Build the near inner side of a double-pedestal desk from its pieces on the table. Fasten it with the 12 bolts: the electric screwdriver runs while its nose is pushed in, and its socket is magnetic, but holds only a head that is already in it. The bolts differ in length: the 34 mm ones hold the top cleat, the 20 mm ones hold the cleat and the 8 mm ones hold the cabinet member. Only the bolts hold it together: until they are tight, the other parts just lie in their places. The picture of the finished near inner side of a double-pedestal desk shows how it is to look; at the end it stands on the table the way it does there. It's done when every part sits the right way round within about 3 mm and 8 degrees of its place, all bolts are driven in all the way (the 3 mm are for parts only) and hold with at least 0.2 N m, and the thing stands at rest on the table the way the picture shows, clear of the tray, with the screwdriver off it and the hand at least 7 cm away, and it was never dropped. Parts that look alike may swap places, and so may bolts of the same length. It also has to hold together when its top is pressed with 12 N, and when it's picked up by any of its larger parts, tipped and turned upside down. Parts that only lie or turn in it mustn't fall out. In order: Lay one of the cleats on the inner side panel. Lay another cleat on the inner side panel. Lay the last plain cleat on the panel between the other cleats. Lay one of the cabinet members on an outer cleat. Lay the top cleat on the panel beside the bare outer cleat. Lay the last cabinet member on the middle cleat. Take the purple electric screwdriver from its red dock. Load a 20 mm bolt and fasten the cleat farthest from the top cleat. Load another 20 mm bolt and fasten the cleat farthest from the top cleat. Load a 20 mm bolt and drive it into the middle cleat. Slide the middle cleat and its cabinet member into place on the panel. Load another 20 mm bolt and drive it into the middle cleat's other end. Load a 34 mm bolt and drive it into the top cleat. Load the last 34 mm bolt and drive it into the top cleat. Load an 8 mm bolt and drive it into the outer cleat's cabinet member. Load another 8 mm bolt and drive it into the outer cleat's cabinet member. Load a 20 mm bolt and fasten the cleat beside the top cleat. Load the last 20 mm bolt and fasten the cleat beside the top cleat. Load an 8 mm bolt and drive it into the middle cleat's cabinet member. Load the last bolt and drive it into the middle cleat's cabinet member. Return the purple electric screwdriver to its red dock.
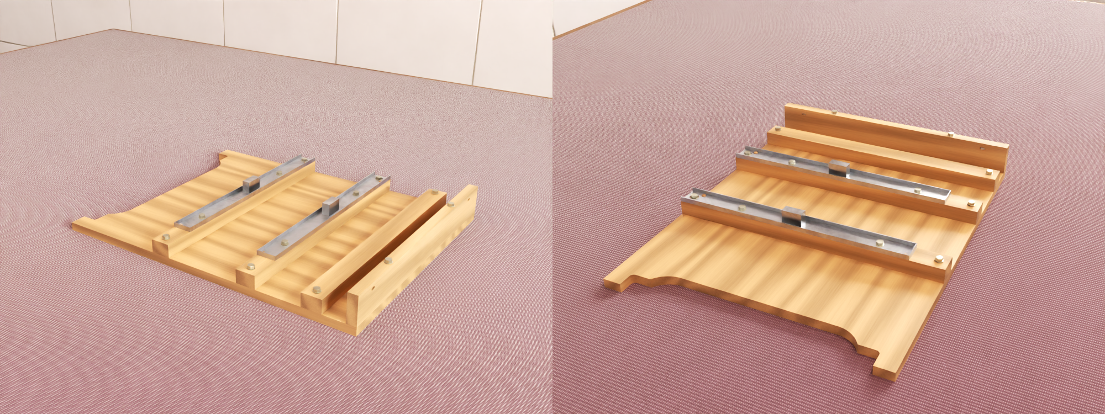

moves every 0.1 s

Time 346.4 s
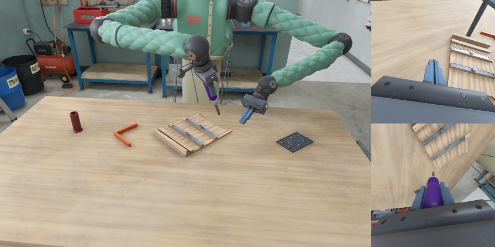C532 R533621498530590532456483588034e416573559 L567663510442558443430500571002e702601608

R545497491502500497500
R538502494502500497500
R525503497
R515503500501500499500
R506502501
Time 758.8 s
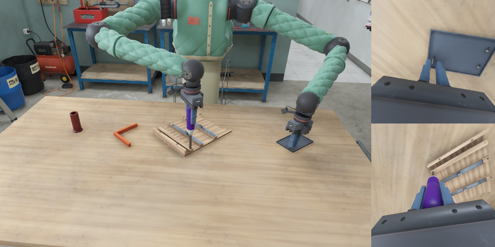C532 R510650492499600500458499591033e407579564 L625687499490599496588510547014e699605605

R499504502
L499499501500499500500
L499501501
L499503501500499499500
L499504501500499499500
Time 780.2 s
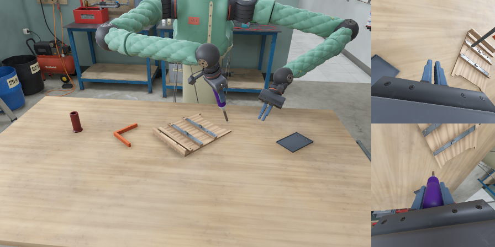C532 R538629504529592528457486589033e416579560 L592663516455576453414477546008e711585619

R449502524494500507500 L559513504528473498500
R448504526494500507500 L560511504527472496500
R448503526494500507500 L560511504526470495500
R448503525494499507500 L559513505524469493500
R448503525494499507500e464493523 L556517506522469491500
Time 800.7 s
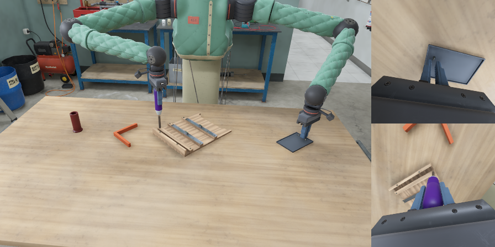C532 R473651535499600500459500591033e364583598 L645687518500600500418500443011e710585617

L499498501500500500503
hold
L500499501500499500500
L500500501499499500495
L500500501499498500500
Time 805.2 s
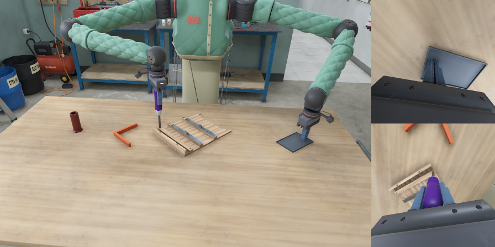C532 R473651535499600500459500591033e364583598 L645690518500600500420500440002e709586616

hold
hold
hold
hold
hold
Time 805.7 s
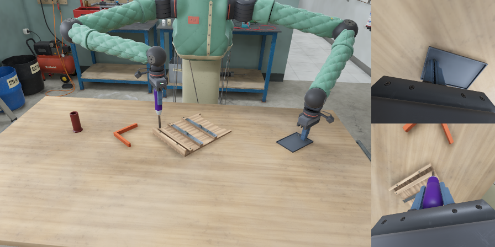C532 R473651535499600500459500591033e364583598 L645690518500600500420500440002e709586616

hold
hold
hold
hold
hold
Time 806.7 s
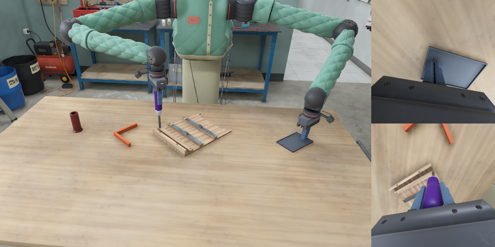C532 R473651535499600500459500591033e364583598 L645690518500600500420500440002e709586616

hold
hold
hold
hold
hold
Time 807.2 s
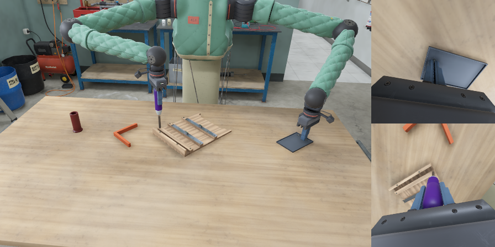C532 R473651535499600500459500591033e364583598 L645690518500600500420500440002e709586616

hold
hold
hold
hold
hold
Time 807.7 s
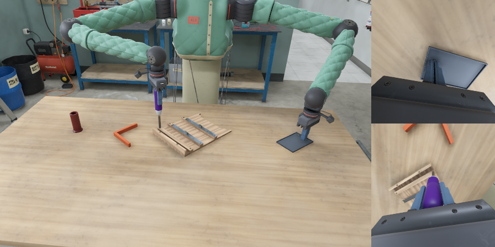C532 R473651535499600500459500591033e364583598 L645690518500600500420500440002e709586616

hold
hold
hold
hold
hold
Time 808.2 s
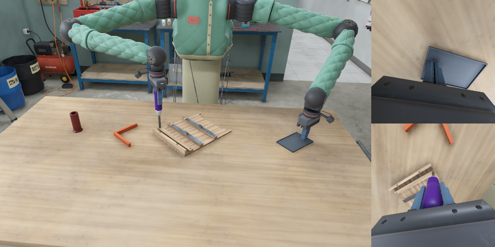C532 R473651535499600500459500591033e364583598 L645690518500600500420500440002e709586616

hold
hold
hold
hold
hold
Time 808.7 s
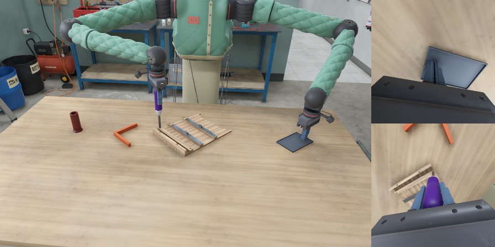C532 R473651535499600500459500591033e364583598 L645690518500600500420500440002e709586616

hold
hold
hold
hold
hold
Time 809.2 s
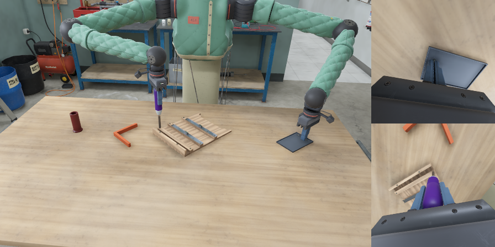C532 R473651535499600500459500591033e364583598 L645690518500600500420500440002e709586616

hold
hold
hold
hold
hold
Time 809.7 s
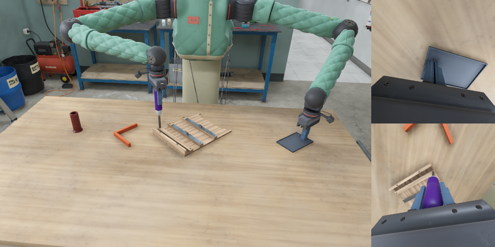C532 R473651535499600500459500591033e364583598 L645690518500600500420500440002e709586616

hold
hold
hold
hold
hold
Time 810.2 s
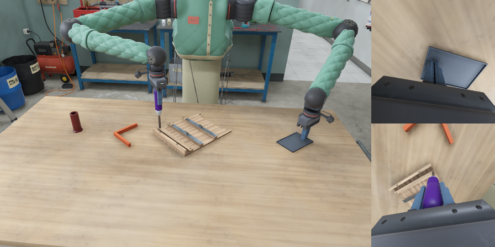C532 R473651535499600500459500591033e364583598 L645690518500600500420500440002e709586616

R498503501 L500497500
R499502501 L499494500
R499501501 L496487500498502501500
R500499500501500501500 L491480500497505502500
R501498497503500502500 L483473499495511503500
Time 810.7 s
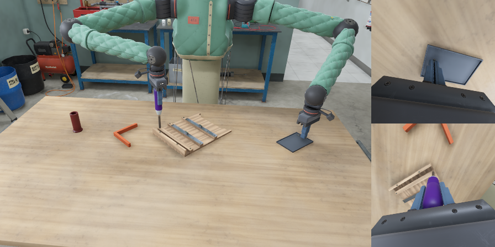C532 R473651534499600501459499591033e365583597 L645687518499600499419498441002e710585618

R502499494505500503500 L474469498493516505500
R504500490507500504500 L465469497490521507500
R506500487509500505500 L457471496487525507500e500496497
R507501485511500506500e529500471 L450476496485527507500
R507502485511499506500 L445482496483528507500
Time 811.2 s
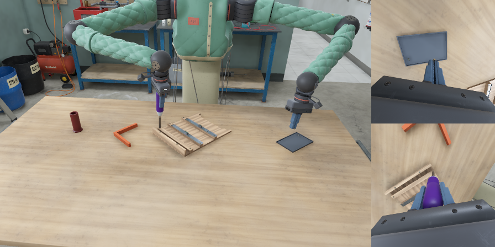C532 R475650528491598518460480589033e374583587 L625672515484597482404481480002e711582619

R507502485511499505500 L442487496482528506500
R507503486512500505500 L441493496481527504500
R506501487510500505500 L440494495480526503500
R506499488508500504500e528496478 L439494496479526502500
R506493488506500503500e526485480 L440492496478525501500e485516476
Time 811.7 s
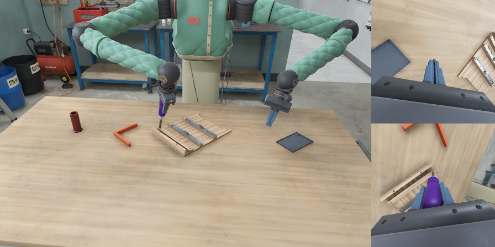C532 R479652521482591537462459583033e388581575 L595668512464586464409477535002e707586612

R507486489505500502500e525476481 L441490496477523500500
R511479488503500500500e524470483 L447488497478521500500
R518477488501501497500e523478485 L454490499481518500500
R527475486499501494500 L467491499486512500500e488513483
R538476485499502492500e526499484 L476494500490508499500
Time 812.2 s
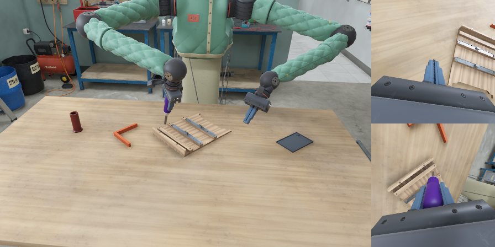C532 R487643514485590541462457582033e398570569 L570663511450571451427496568002e701590603

R546478484499502490500 L487497500494505499500e494511490
R551474483499502488500
R554476484498503487500
R552482486499503487500
R552479485498503487500 L498498502
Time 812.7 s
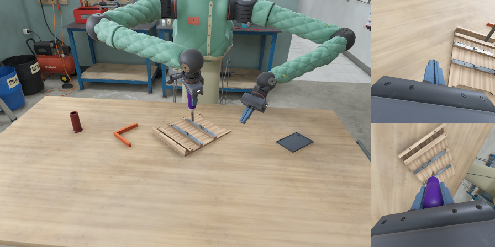C532 R514632505505592539458466584033e411570561 L567663510448569450430500572002e700593602

R552479485498503487500
R552479485498503487500
R550481486498502488500
R546483488498502489500e534508489
R539487492498502491500 Le497502496
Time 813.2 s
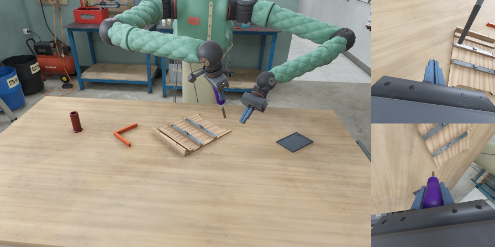C532 R541623496526590536455478587033e426573556 L567662510448569450430500572002e700593602

R529492495499502493500
R518496498499501495500
R508503501
R502501501
hold
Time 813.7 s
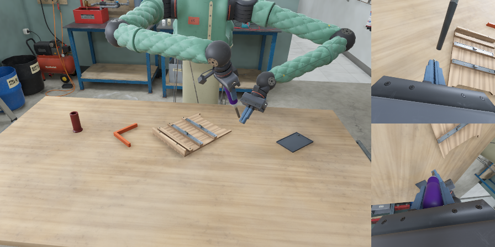C532 R551622495533588534455483588033e431574554 L567662510448569450430500572002e700593602

R500499502
hold
R499498501500500499500
hold
hold
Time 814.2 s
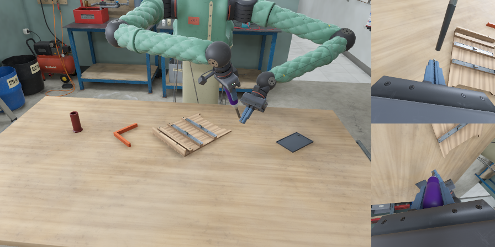C532 R551623495534588534455483588033e431574554 L567662510448569450430500572002e700593602

hold
R499497502
hold
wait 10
R499499502
R500501502
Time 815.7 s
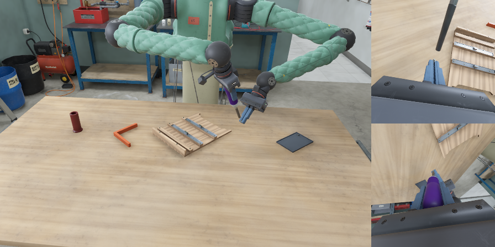C532 R551623495534588534455483588033e431575554 L567662510448569450430500572002e700593602

R502504503
R503506505
R503507506
R502506505
R502504504 L499498502
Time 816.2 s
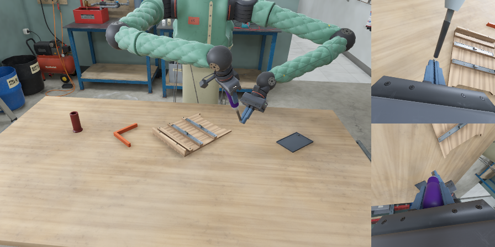C532 R553627497534588534455483588033e432577554 L567662510448569450430500572002e700593602

R502503504
R502502504
R501502504
R501503504
R501503504
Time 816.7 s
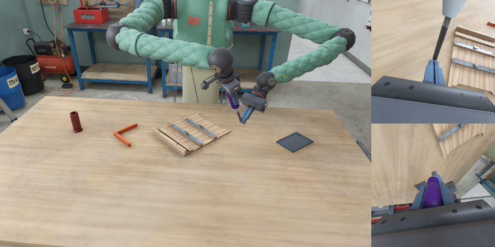C532 R553629497534588534455483588033e432578554 L567663511448570450430500572002e700593602

R501503503
R501502503
hold
hold
R500499502
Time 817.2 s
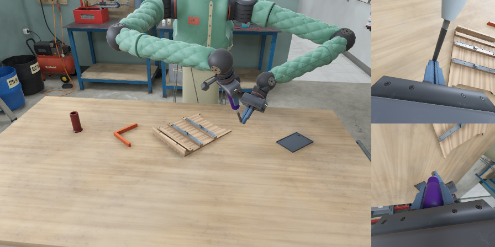C532 R554630498534588534455483588033e432578554 L567663511448570450430500572002e700593602

R499498502
R499497501
R498497501
R498497501
L499497501
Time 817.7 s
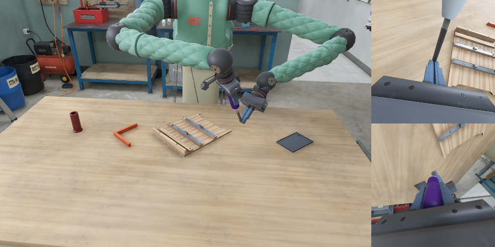C532 R553629497534587534455483588033e432578554 L567663510448569450430500572002e700593602

hold
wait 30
L499499501500500500515
R499497501 L499499501500500500507
hold
hold
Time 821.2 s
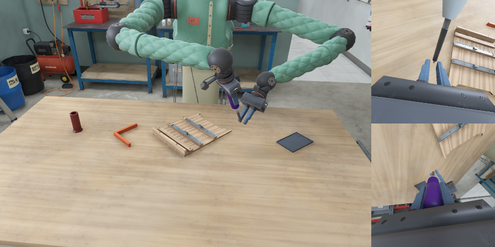C532 R553629497534588534455483588033e432578554 L567663510448569450430500572008e700593602

hold
hold
hold
L499498501
L500497502
L502494504
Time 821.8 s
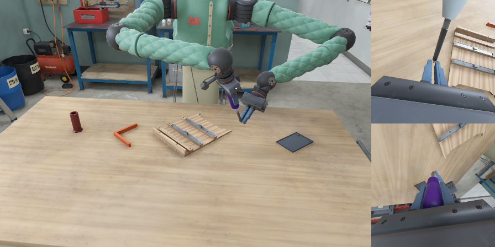C532 R553629497534588534455483588033e432578554 L567662510448569450430499572008e700593602

R498497502 L505492507500499500500
R495497502499500501500 L511490509502498500500
R490497503498500502500 L518490512505496500500
R481499507496500504500 L527493513509492501500
R470502511493501507500 L536499513514487501500
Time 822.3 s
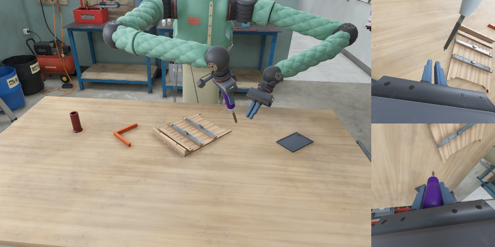C532 R548629499530591530456485589033e428576555 L577659515452573452424492565008e705588609

R460506515490500510500 L544505513519482500500
R452509518488500512500 L549510513523478500500
R448511520487500513500 L554513512524474499500
R448511521487500513500 L557514511524472498500
R455512519489500512500 L556514511523471496500
